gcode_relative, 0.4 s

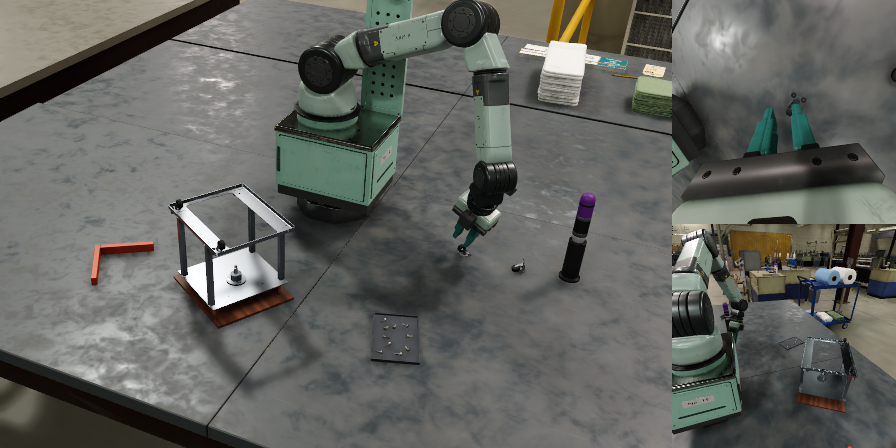R 81 365 53, -30 -26 -92, 28 90 -35, 23. Camera 1627 648 1026, -79 -31 -53, -39 92 4

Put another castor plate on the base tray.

G91 G1 X-0.7 Y-0.5 Z-3.2 A11.1 B-14.4 C-26.1 S26.2
